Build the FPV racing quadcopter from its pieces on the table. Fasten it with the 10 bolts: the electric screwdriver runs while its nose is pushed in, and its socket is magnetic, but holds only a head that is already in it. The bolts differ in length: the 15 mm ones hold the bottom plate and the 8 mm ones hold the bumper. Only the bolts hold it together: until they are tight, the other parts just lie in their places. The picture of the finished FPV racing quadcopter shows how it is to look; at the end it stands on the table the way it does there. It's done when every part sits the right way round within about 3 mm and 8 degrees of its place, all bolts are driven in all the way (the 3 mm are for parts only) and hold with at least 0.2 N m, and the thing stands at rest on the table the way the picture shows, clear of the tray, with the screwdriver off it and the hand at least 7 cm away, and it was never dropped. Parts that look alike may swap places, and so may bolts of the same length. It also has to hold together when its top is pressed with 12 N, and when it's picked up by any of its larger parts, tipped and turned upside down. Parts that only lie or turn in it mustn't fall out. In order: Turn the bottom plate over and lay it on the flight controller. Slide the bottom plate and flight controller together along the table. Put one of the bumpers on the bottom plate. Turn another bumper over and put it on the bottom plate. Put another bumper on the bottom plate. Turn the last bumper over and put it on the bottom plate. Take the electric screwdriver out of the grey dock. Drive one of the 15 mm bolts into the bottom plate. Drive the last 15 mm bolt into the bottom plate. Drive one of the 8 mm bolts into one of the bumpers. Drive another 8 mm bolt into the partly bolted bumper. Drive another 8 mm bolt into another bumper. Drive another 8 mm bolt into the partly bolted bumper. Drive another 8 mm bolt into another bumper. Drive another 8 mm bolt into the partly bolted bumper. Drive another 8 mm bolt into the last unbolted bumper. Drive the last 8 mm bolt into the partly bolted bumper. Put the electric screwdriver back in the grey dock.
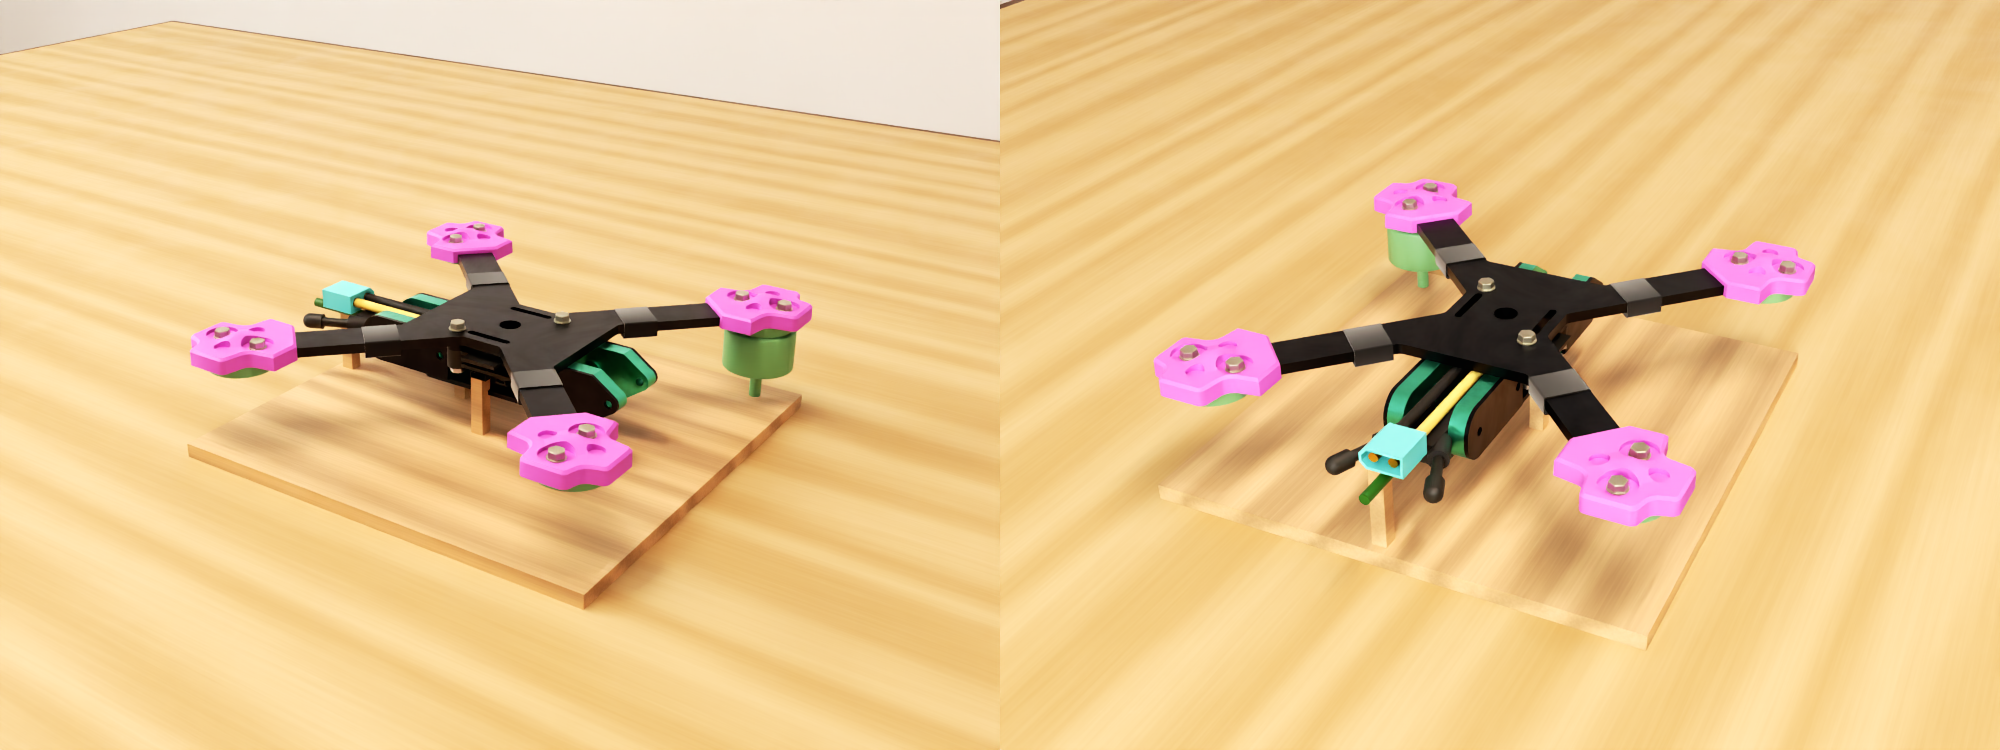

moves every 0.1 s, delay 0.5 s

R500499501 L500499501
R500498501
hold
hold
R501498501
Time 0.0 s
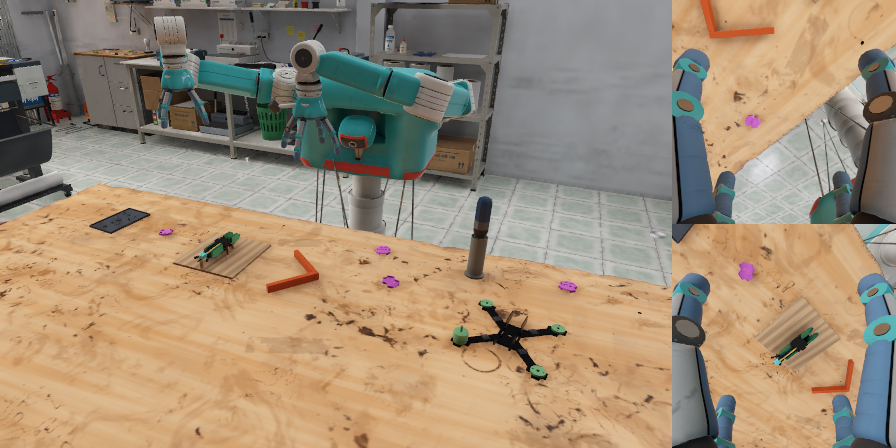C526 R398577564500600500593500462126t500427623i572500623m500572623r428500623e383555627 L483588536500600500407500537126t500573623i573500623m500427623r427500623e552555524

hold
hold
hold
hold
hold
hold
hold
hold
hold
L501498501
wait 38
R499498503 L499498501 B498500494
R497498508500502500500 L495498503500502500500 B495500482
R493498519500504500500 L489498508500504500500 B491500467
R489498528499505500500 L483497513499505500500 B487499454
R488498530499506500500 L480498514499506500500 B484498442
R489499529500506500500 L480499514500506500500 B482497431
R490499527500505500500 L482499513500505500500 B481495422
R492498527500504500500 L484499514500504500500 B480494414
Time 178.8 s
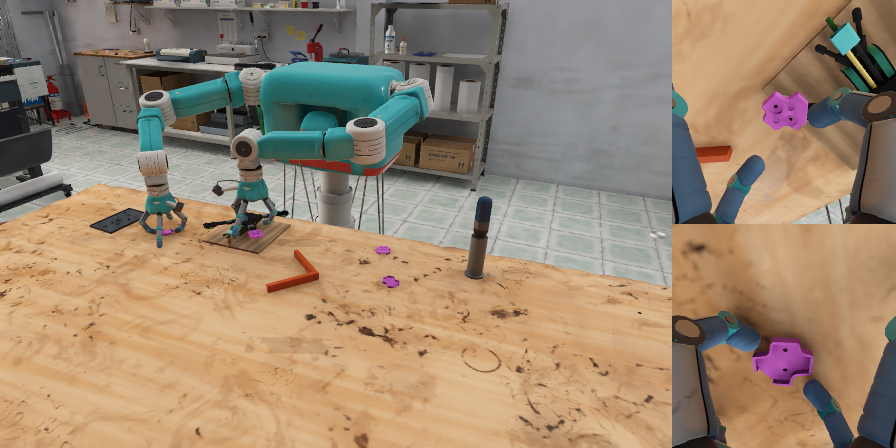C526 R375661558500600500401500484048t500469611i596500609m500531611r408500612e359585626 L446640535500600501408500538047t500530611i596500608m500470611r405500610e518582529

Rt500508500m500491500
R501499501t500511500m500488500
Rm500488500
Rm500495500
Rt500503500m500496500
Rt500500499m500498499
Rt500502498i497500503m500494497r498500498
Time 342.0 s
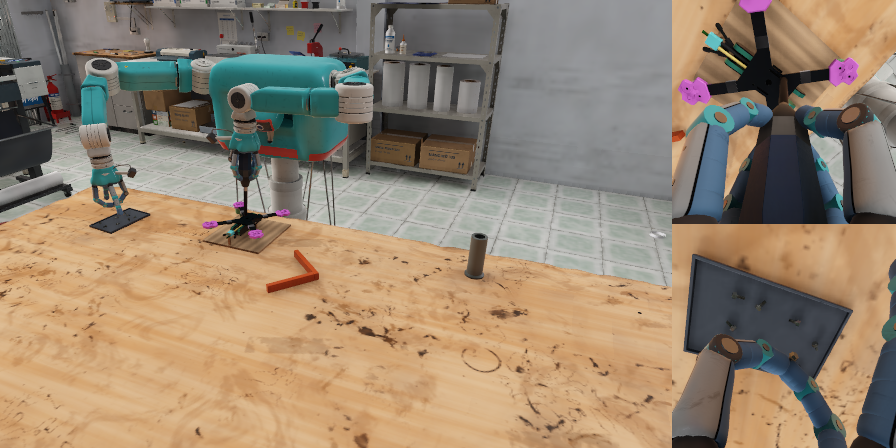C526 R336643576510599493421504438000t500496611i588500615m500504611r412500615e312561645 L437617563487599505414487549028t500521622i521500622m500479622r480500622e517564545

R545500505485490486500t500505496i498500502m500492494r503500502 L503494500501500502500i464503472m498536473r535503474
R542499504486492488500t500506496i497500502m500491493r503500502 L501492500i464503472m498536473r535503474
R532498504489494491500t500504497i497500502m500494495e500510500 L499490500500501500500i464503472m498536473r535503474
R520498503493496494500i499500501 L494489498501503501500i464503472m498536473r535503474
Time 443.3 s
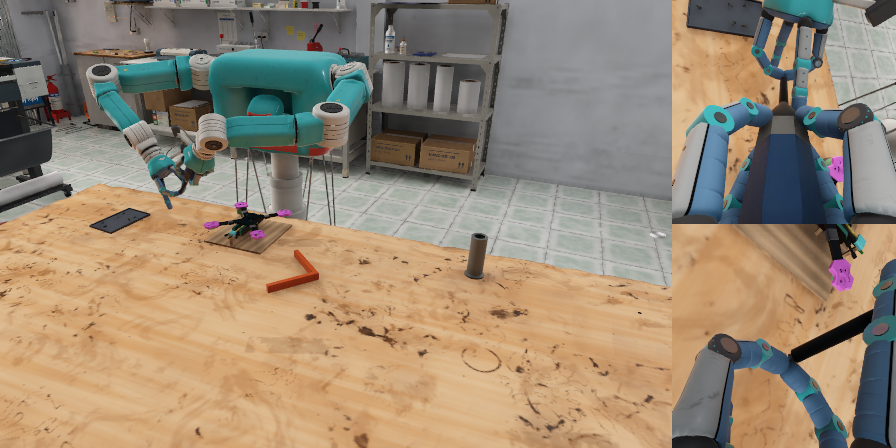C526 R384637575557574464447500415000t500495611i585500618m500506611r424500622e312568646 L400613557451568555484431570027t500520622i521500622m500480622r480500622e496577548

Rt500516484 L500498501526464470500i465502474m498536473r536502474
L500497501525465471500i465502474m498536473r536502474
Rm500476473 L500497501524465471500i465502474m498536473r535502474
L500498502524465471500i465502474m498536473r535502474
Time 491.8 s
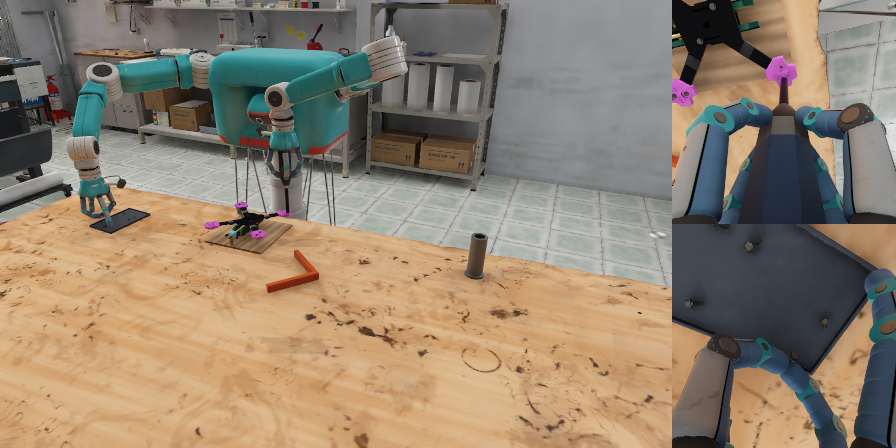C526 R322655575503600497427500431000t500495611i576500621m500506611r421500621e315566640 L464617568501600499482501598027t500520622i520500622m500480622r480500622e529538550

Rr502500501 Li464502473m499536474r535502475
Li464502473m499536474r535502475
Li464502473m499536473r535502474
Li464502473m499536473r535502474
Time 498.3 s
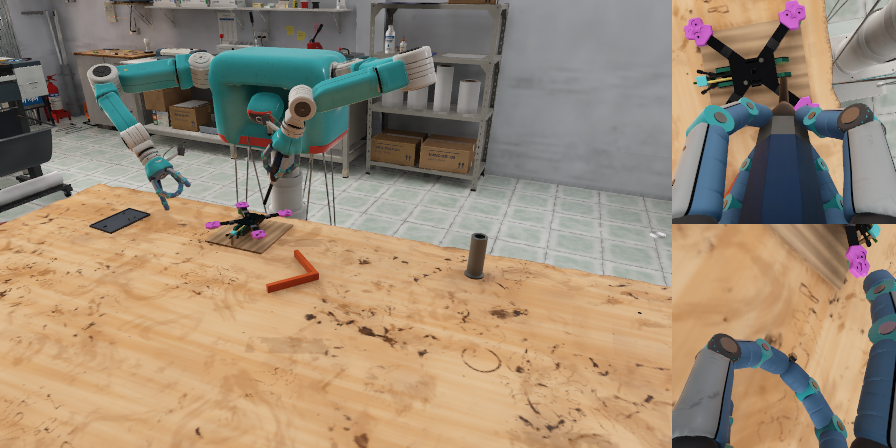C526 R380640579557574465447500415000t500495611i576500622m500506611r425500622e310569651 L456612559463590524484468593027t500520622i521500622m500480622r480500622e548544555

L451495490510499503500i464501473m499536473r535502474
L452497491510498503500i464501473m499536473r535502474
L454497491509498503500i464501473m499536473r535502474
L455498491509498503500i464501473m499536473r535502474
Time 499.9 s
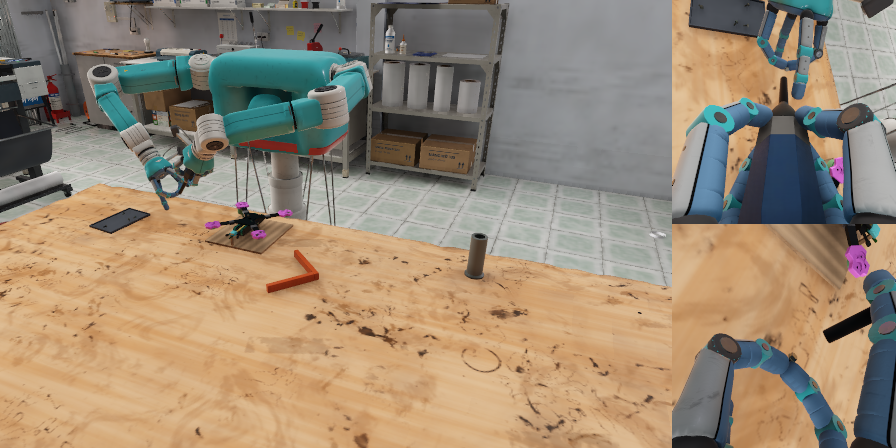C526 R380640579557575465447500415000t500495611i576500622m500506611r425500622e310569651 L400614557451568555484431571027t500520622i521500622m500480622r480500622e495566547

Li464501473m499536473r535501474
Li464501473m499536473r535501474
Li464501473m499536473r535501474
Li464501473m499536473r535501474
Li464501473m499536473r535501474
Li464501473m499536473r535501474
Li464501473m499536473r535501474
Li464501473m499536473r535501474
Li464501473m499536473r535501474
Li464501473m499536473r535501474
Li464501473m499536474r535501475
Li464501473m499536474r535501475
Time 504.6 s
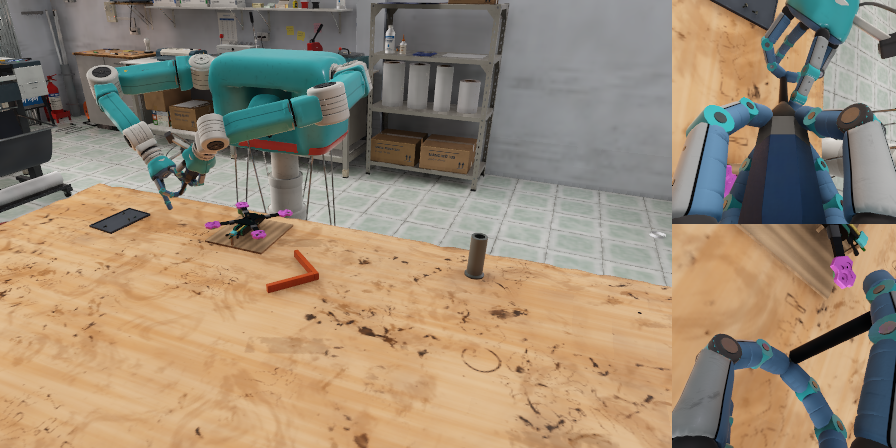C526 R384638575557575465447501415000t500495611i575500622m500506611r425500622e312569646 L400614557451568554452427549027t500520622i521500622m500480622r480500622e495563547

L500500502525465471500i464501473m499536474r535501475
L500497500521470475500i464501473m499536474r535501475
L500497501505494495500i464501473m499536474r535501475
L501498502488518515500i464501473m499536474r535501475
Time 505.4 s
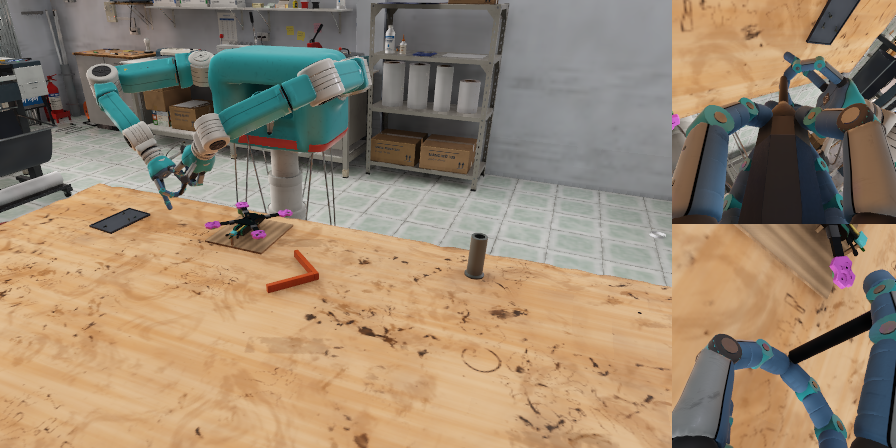C526 R384637575557575465447500415000t500496611i575500622m500506611r425500622e312568646 L400614557452568555420491440027t500520622i521500622m500480622r480500622e490552549

Li464501473m499536474r535501475
Li464501473m499536474r535501475
Li464501473m499536474r535501475
Li464501473m499536474r535501475
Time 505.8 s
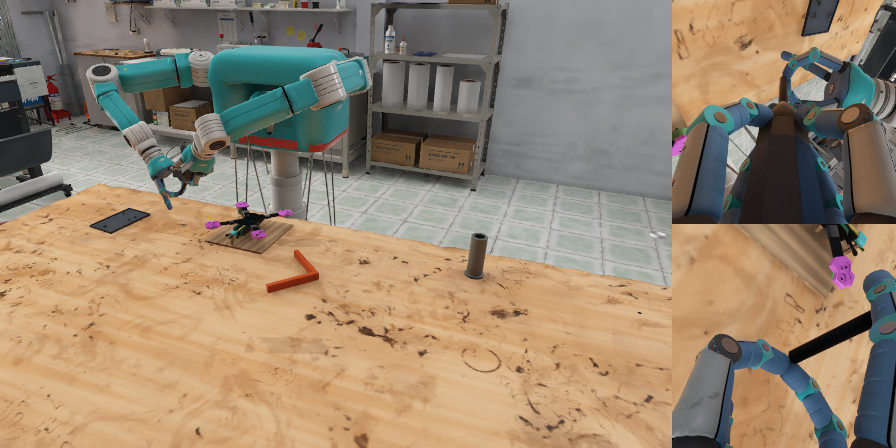C526 R384637575557575465447500415000t500495611i575500622m500506611r425500622e312568646 L400614557452568555414474456027t500520622i521500622m500480622r480500622e491554548

Li464501473m499536474r535501475
Li464501473m499536474r535501475
Li464501473m499536474r535501475
R501499501t500511491m500482484 Li464501473m499536474r535501475
Rt500503498m500495497 Li464501473m499536474r535501475
Rt500499500m500501500 Li464501473m499536474r535501475
Rt500497500m500503500 Li464501473m499536474r535501475
Rt500496500m500504500 Li464501473m499536474r535501475
Rt500495500m500505500 Li464501473m499536474r535501475
Ri501500499m500504500r499500499 Li464501473m499536474r535501475
Ri504500498r496500498 Li464501473m499536474r535501475
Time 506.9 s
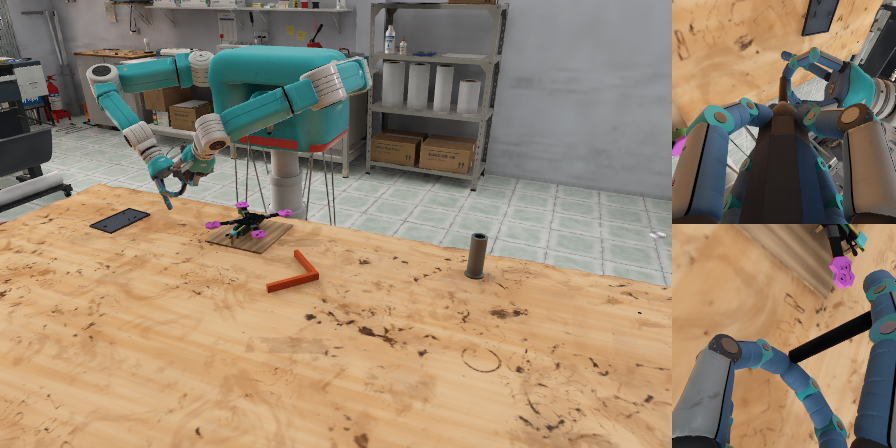C526 R384637575557574465447500415000t500495611i575500622m500506611r425500622e312568646 L400614557452568555414474456027t500520622i521500622m500480622r480500622e492554548

Ri510500495m500501500r490500495 L501497501i464501473m499536474r535501475
R500500501i515500492r484500491 Li464501473m499536474r535501475
R499501503i512500493r486500492 Li464501473m499536474r535501475
R498503505i510500493r490500493 Li464501473m499536474r535501475
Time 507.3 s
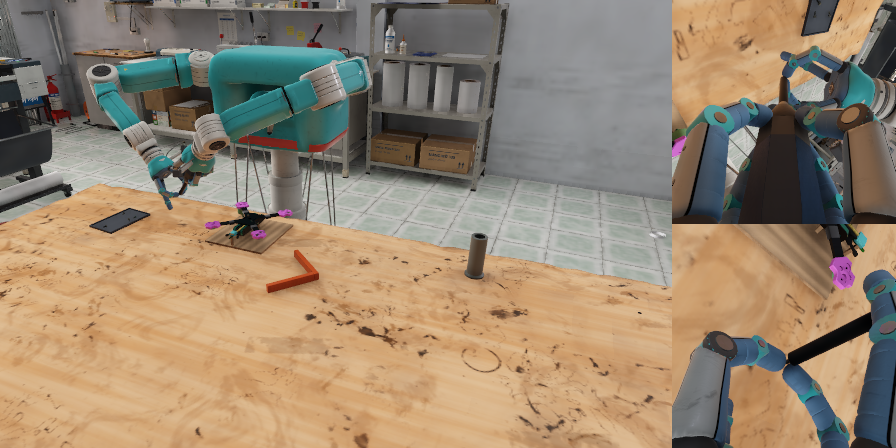C526 R384637575557574465447500415006t500491611i575500622m500510611r425500622e312568646 L400614557451568555414474456027t500520622i521500622m500480622r480500622e491554548

R496504506i507500494r494500495 Li464501473m499536474r535501475
R496504505 Li464501473m499536474r535501475
R498502504 Li464501473m499536474r535501475
Ri502500498r497500497 Li464501473m499536474r535501475
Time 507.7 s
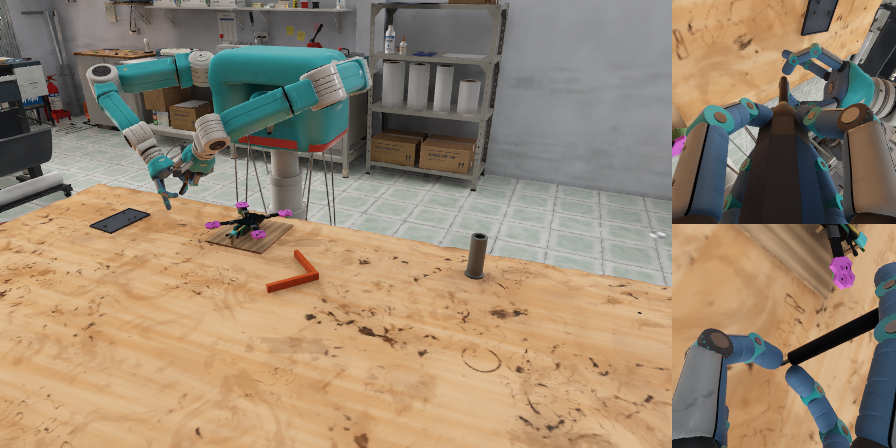C526 R384638575557574465447500415008t500489611i584500617m500511611r416500617e312568646 L400614557451568555414474456027t500520622i521500622m500480622r480500622e492554548

R500499502r497500497 Li464501473m499536474r535501475
R500499501r497500497 Li464501473m499536474r535501475
Rr498500498 Li464501473m499536474r535501475
Li464501473m499536474r535501475
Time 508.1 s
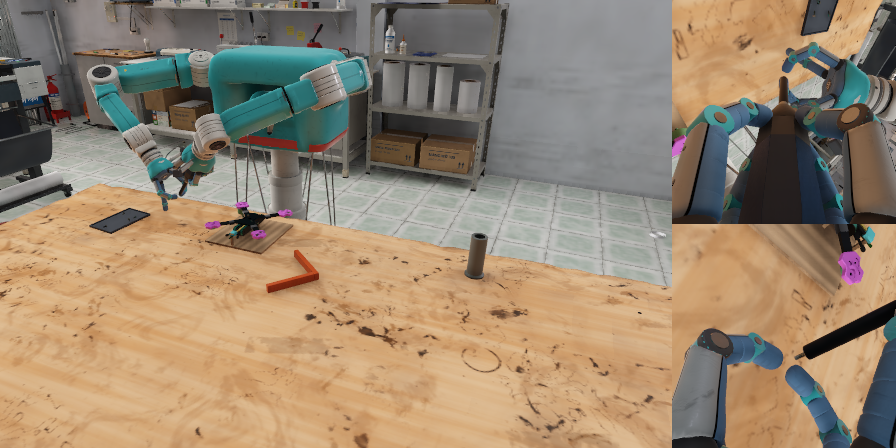C526 R383640577557574465447500415008t500489611i595500610m500511611r407500611e312569648 L400614557451568555414474456027t500520622i521500622m500480622r480500622e492554548

Rr498500498 Li464501473m499536474r535501475
Rr498500498 Li464501473m499536474r535501475
Rr498500498 Li464501473m499536474r535501475
Rr498500498 Li464501473m499536474r535501475
Li464501473m499536474r535501475
Li464501473m499536474r535501475
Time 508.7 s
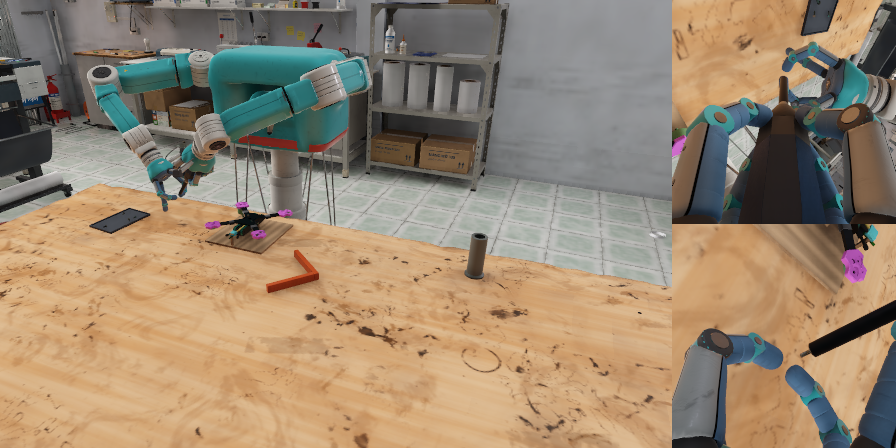C526 R382640577557575465447500415008t500489611i596500608m500511611r408500612e312569648 L400614557451568555414474456027t500520622i521500622m500480622r480500622e492554548

Li464501473m499536474r535501475
Li464501473m499536474r535501475
Li464501473m499536474r535501475
Li464501473m499536474r535501475
Li464501473m499536474r535501475
Li464501473m499536474r535501475
Li464501473m499536474r535501475
Li464501473m499536474r535501475
Li464501473m499536474r535501475
Li464501473m499536474r535501475
Li464501473m499536474r535501475
Li464501473m499536474r535501475
Li464501473m499536474r535501475
Li464501473m499536474r535501475
Li464501473m499536474r535501475
Li464501473m499536474
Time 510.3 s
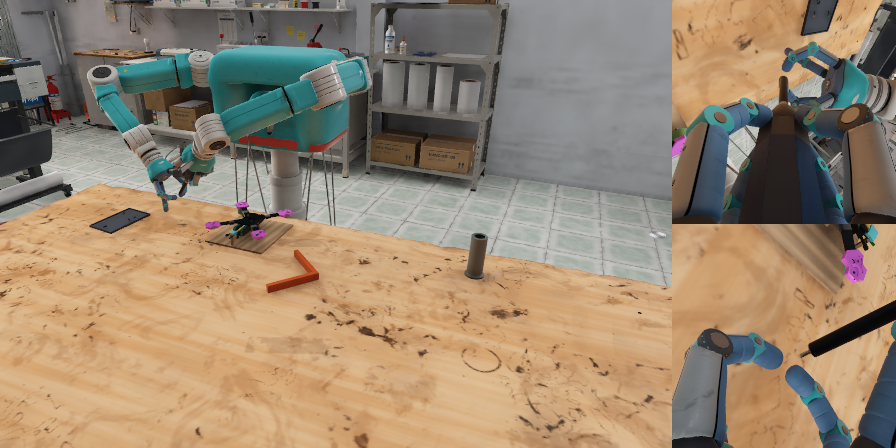C526 R382640577557575465447500415008t500489611i596500608m500511611r410500614e312569648 L400614557451568555414474456027t500520622i521500622m500480622r480500622e492554548

Li464501473
Li464501473
Li464501473
Li464501473
Li464501473
L500497499i464501473
L499496496i464501473
R499500502501501500500m500499500r492500493 L500494492498502500500i464501473
R496502503502503499500 L506491490494505501500i464501473
R493504505506506499500r493500494 L514489493489509503500i464501473
R491505505511513497500r497500497 L525487500483516505500i464501473
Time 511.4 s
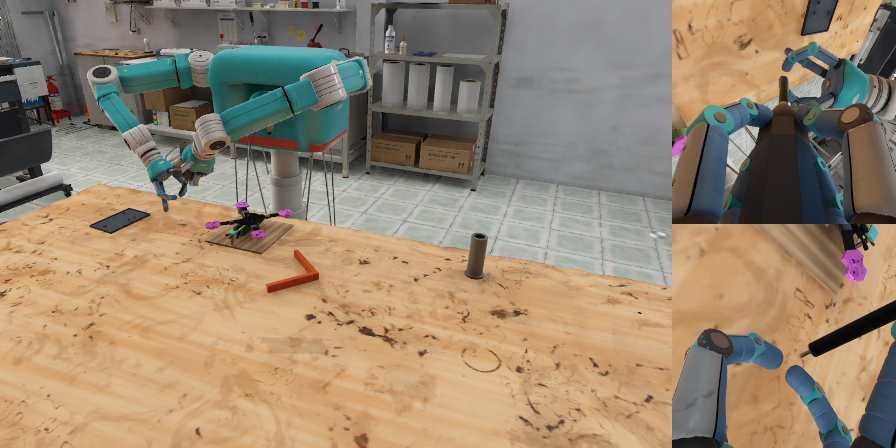C526 R382640577557575465447500415008t500489611i596500608m500511611r410500614e312569648 L400614557451568555414474456027t500520622i521500622m500480622r480500622e492554548

R489504503516519496500 L533486506479521505500i464501473
R488503501519523496500 L536487509477523505500i464501473
R488501500520526496500 L537488511477525504500i464501473
R488501500520527496500 L538489512478527503500i464501473
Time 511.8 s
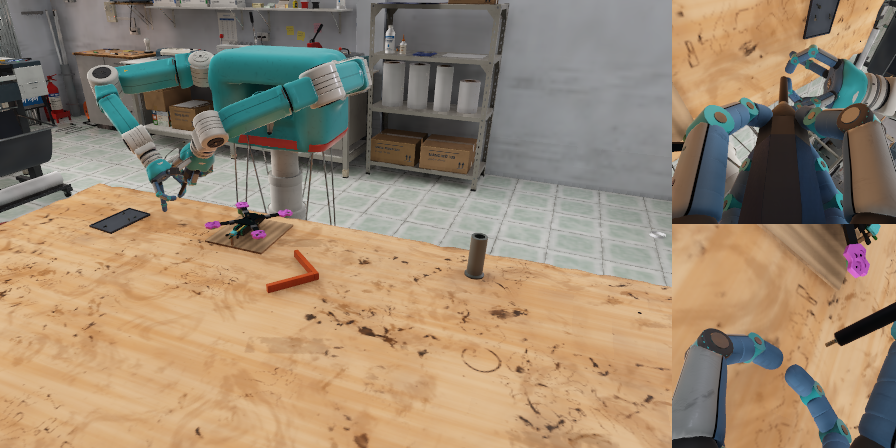C526 R381642578556575466443505418008t500489611i596500608m500511611r405500609e311569649 L402611553454572552412469465027t500520622i521500622m500480622r480500622e493551548

R487502500520528496500e502490493 L538489514480528501500i464501473
R488502500519528496500 L538491514481528500500i464501473r535501474e520475508
R488502501519528497500 L538492514481528499500i464501473r535501474
R488501501518529498500 L537492514482529498500i464501473r535501474
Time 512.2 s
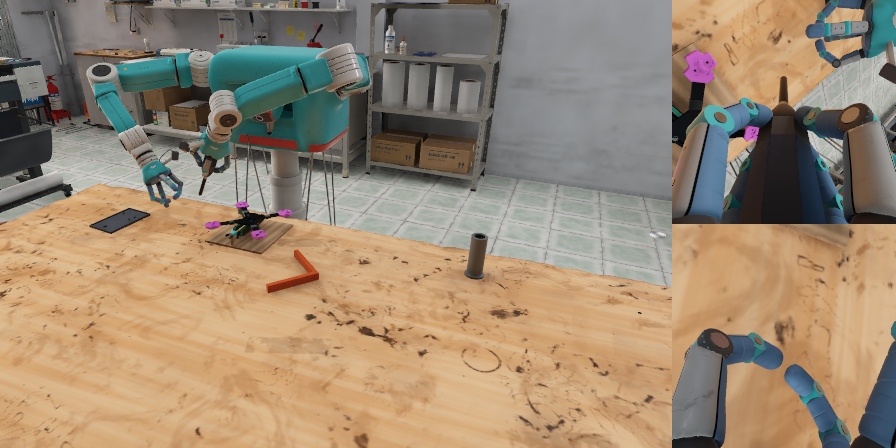C526 R376644579551580469424525440007t500489611i596500608m500510611r404500608e311568648 L415607556463583542409458502027t500520622i521500622m500480622r480500622e501542548

R488500500517530498500 L537494514484530497500i464501473
R488502500517530498500 L537499513485531495500i464501473
R488501500516530499500 L535503513486530494500i464501473r535501474e510487506
R488501501515531499500 L533509513488528494500i464501473r535501474
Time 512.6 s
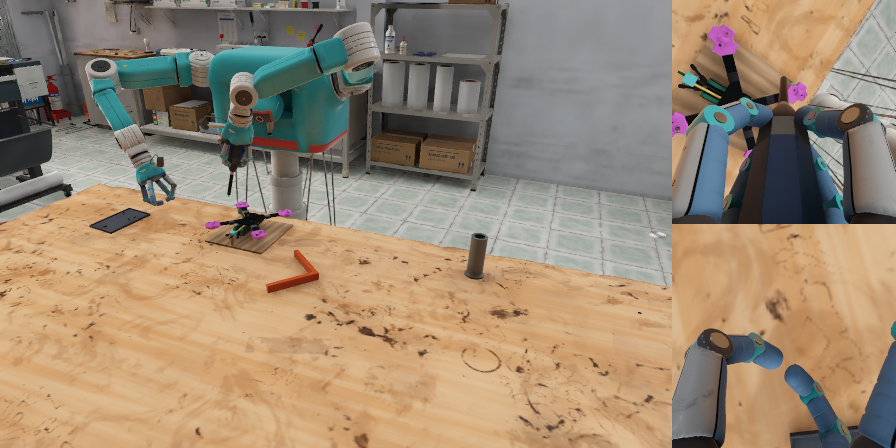C526 R370645578544586473410541485007t500489611i596500608m500510611r403500608e312564646 L432605561476593527421465550027t500520622i521500622m500480622r480500622e512531550

R488501500514531500500 L528513512490524494500i464501473r535501474
R488502500514531500500 L520516509494517495500i464501473r535501474
R488502500513532500500 L511513505497510497500i464501473r535501474
R488502501512532501500e504494492 L504508503i464501473r535501474
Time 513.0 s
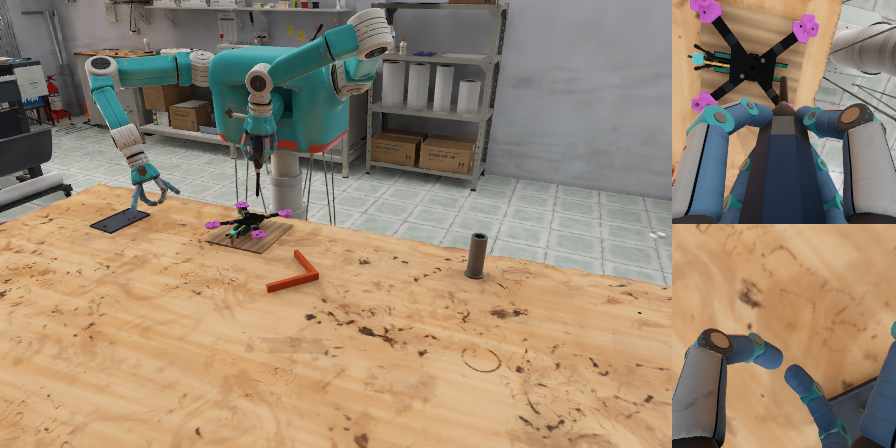C526 R365647578535591479416541536007t500489611i596500608m500510611r403500608e313562644 L448604566490599511451485586027t500520622i521500622m500480622r480500622e520524553

R488501500512532502500 L501503502i464501473r535501474e496500500
R488501500511532502500 Li464501473r535501474
R487501501510532502500 Li464501473r535501474
R487502501510533503500 Li464501473r535501474
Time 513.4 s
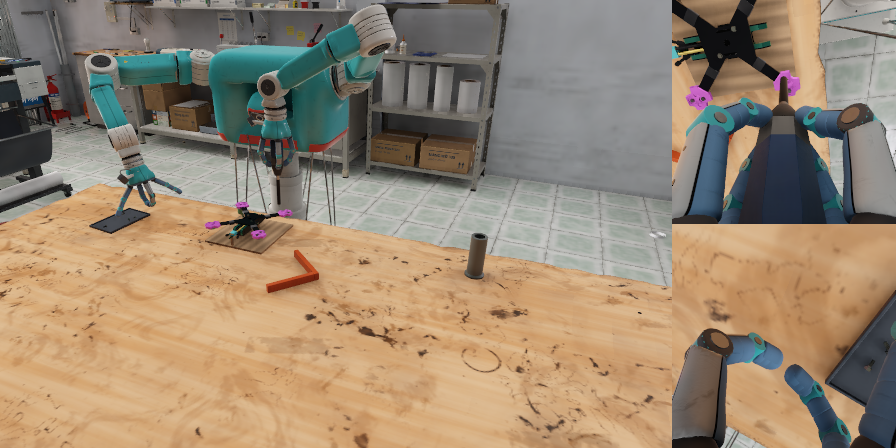C526 R358649578526595485448527581007t500489611i596500608m500510611r403500608e314559641 L459612570500600500481500598027t500520622i521500622m500480622r480500622e521523554

R488501500509533504500 Li464501473r535501474
R488501500508533504500 Li464501473r535501474
R488501500507533504500 Li464501473r535501474
R489501500506533505500 Li464501473r535501474
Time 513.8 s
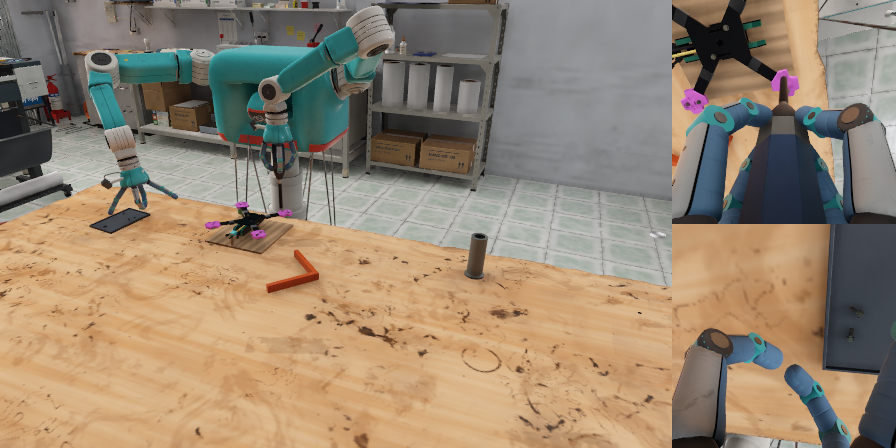C526 R353650578518598490486513598007t500489611i596500608m500510611r403500608e316557638 L459613570500600500482500598027t500520622i521500622m500480622r480500622e520523554

R489501500506533506500 Li464501473r535501474
R489502500505532506500e506497490 Li464501473r535501474
R490502500504528505500 Li464501473r535501474
R493500500502520504500 Li464501473r535501474
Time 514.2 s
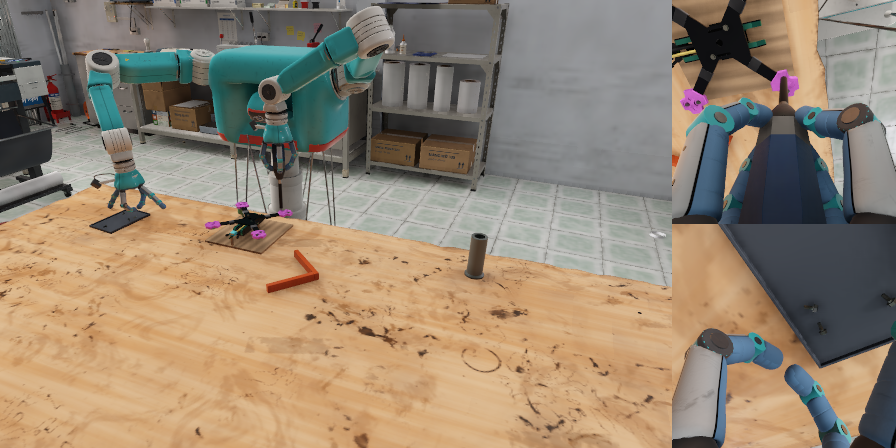C526 R348651578510599496534501594007t500489611i596500608m500510611r403500608e317557635 L459613570500600500481500598027t500520622i521500622m500480622r480500622e520523554

R496499500501512502500 Li464501473r535501474
R498499501501505501500 Li464501473r535501474
Lr535501474
R501498501500500500500 Lr535501474
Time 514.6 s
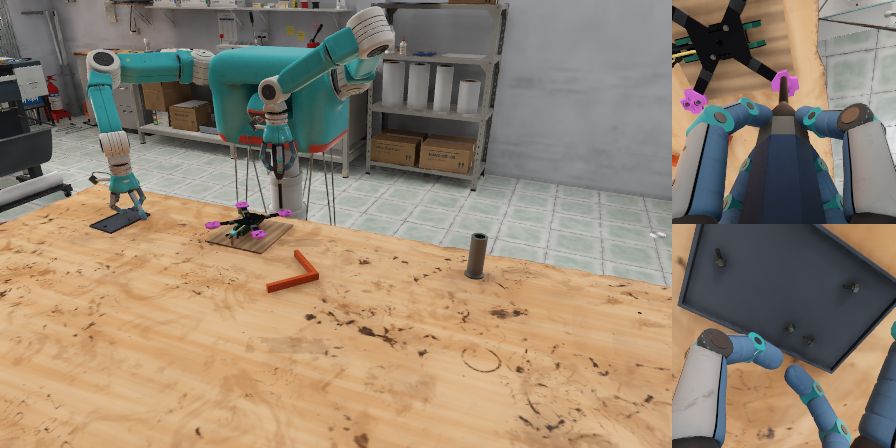C526 R342653578500600502577499564007t500489611i596500608m500510611r403500608e320556631 L459613570500600500481500598027t500520622i521500622m500480622r480500622e520524554

Lr535501474
Lr535501474
Lr535501474
Lr535501474
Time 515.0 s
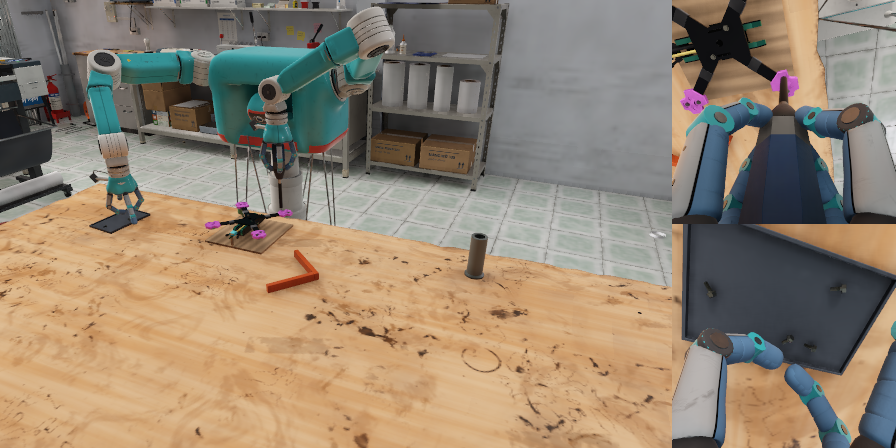C526 R341653578498600504583500555007t500489611i596500608m500510611r403500608e321556630 L459613570500600500481500598027t500520622i521500622m500480622r480500622e520524554

hold
hold
hold
hold
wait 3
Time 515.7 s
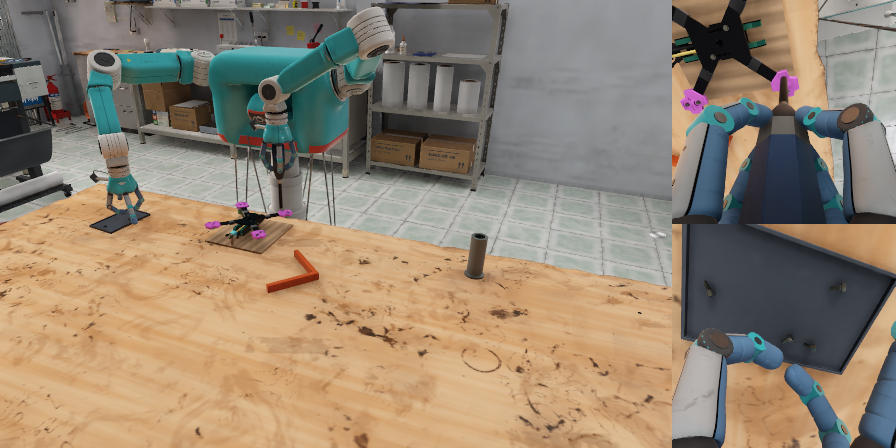C526 R341653578498600504583500556007t500489611i596500608m500510611r403500608e321556630 L459613570500600500481500598027t500520622i521500622m500480622r480500622e520524554

hold
hold
hold
hold
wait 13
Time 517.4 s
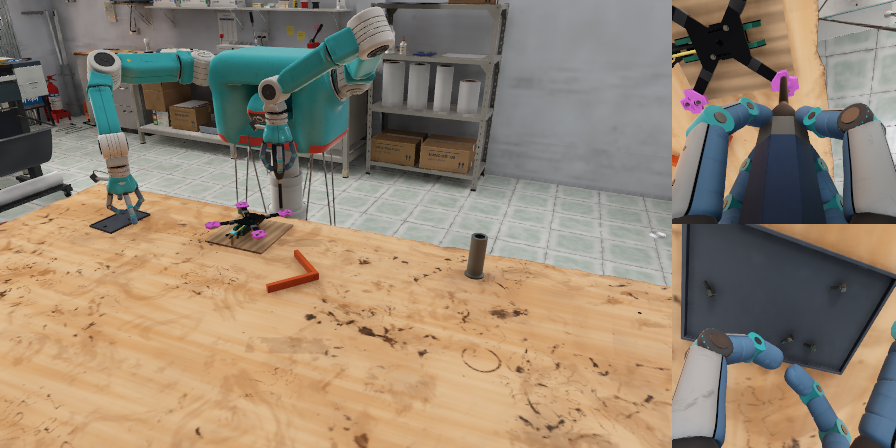C526 R341653578498600504583500556007t500489611i596500608m500510611r403500608e321556630 L459613570500600500481500598027t500520622i521500622m500480622r480500622e520524554

hold
hold
hold
hold
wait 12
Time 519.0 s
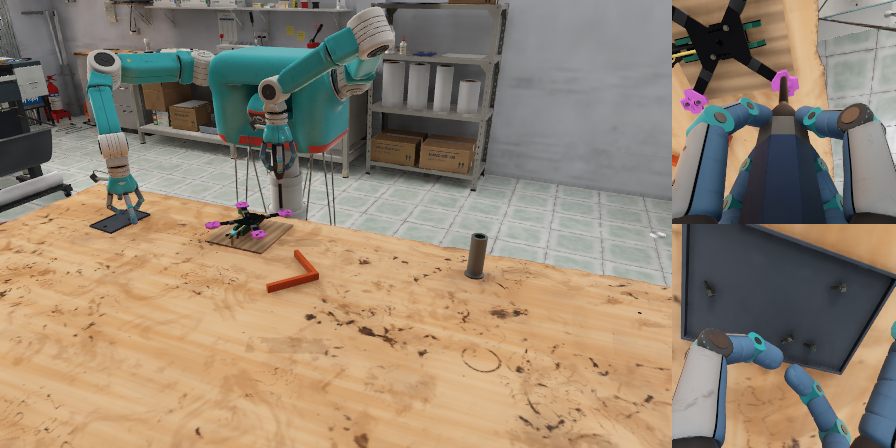C526 R341653578498600504583500556007t500489611i596500608m500510611r403500608e321556630 L459613570500600500481500598027t500520622i521500622m500480622r480500622e520524554

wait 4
L501497501
L502497501
L502497500500500499500
L502497500
hold
L501497501
hold
hold
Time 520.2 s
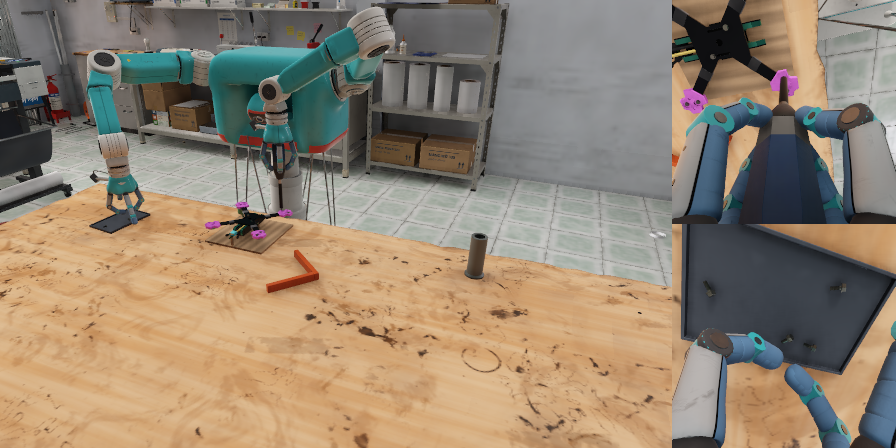C526 R341653578498600504583500556007t500489611i596500608m500510611r403500608e321556630 L459613570500600500481500598027t500520622i521500622m500480622r480500622e520524554

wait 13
R500500501500501500500 L501500501
R499504501500502500500 L501504502m499536473
R499508501500503500500 L500503502
R499511502500504500500
R499511502500504500500
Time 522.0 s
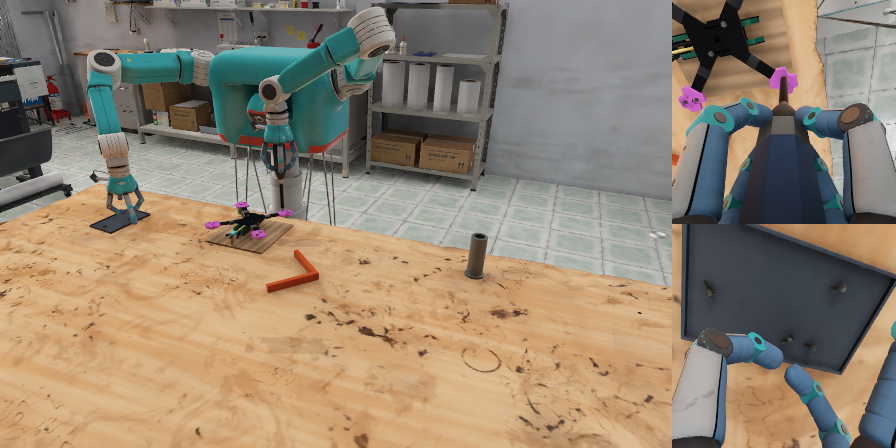C526 R341653578498600504583500556007t500489611i596500608m500510611r403500608e321556630 L460613570501600500481500598027t500520622i521500622m500480622r480500622e520524554

R500509501 L501497501
R501506501499501500500
R501503501
R500500501
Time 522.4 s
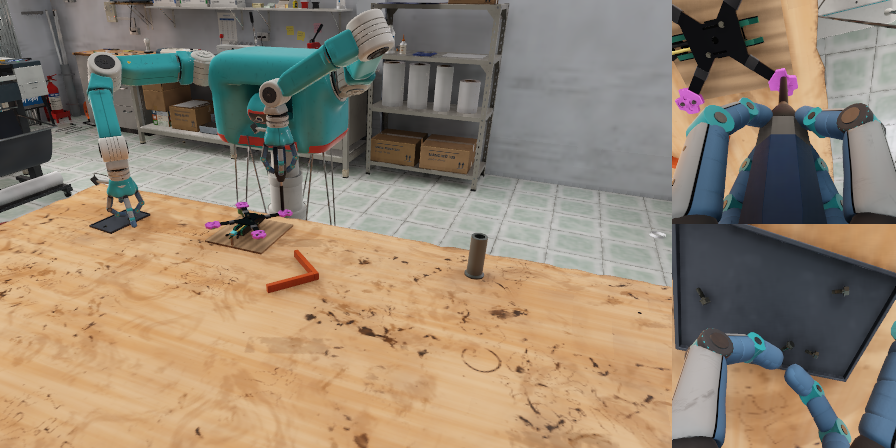C526 R341656578498600504585499553007t500489611i596500608m500510611r403500608e321558630 L460615570501600500481500598027t500520622i521500622m500480622r480500622e520525553

hold
Rt500500501
hold
Rt500500501m500500501
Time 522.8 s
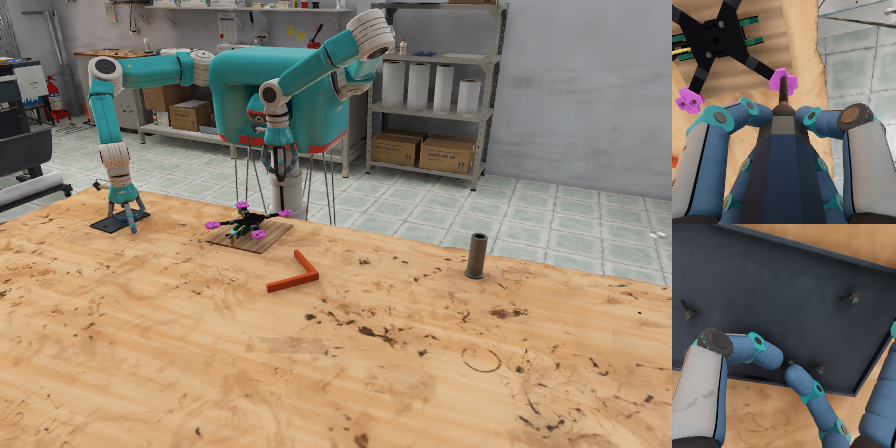C526 R341660578499600503587500550007t500490611i596500608m500510611r403500608e321561629 L460615570501600500481500598027t500520622i521500622m500480622r480500622e520525553

hold
L500498501
L500500501
Rt500505500m500495500 L500502501
L500502501
Rm500495500 L501503501
Rt500501500m500499500 L501504500
R500500501t500501499i499500501m500498498r503500503 L501505501
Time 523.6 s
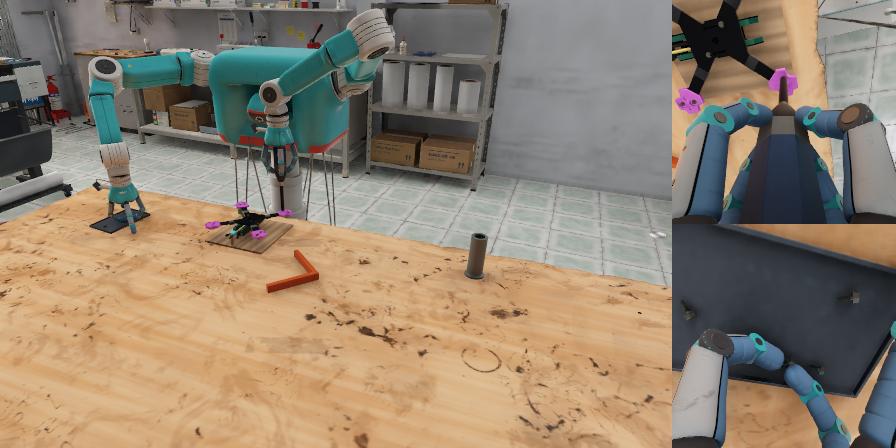C526 R340660578499600503587500550006t500490611i596500608m500510611r403500608e321561629 L460615570501600500481500598027t500520622i521500622m500480622r480500622e520525553

Ri498500502r504500504 L501505501
Rt500502499i497500503m500497498r505500504 L501505501
Ri496500503r504500503
Ri495500504r503500502
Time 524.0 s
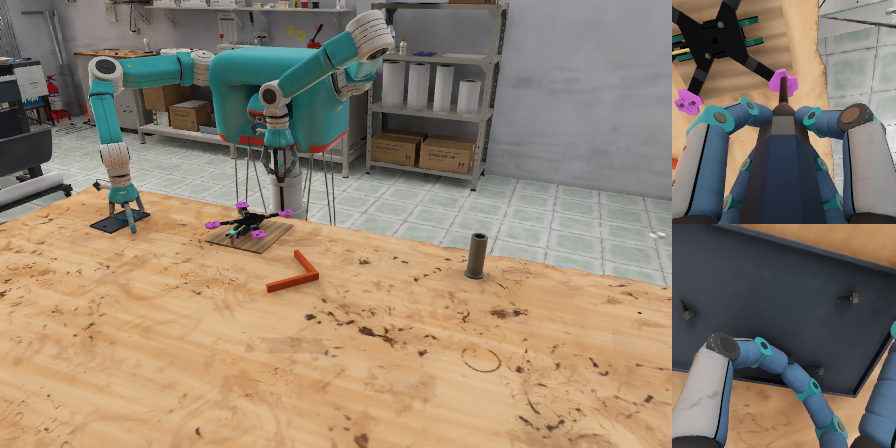C526 R341660578499600503587500550000t500494611i596500608m500506611r403500608e321561629 L460616570501600500481500598027t500520622i520500622m500480622r480500622e519526553

Ri495500504r505500504
Rr505500504 L501504501
Ri495500503r505500504
R500499501t500503498i495500504m500495497r504500503
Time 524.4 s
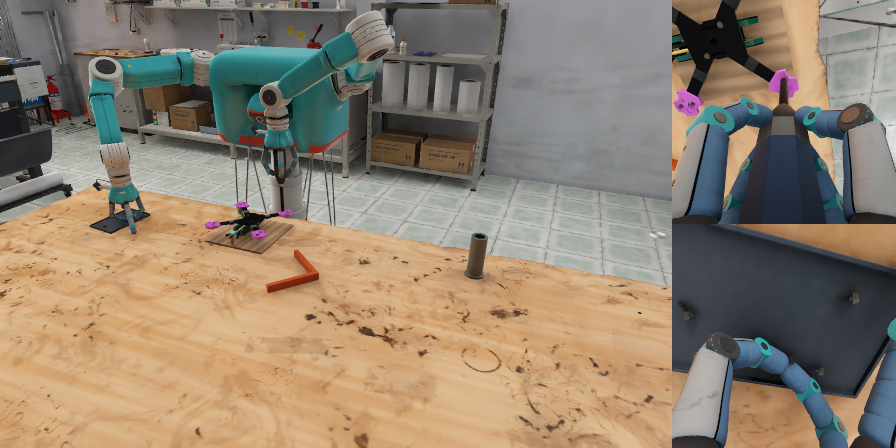C526 R341661579499600503587500550000t500494610i594500610m500506610r407500611e321561629 L460617570500600500481500598027t500520622i520500622m500480622r480500622e519526553

R500497501
R500494500i496500503m500494496
R501489500t500504497m500493495r504500503
R501486500i497500502m500492495r504500503
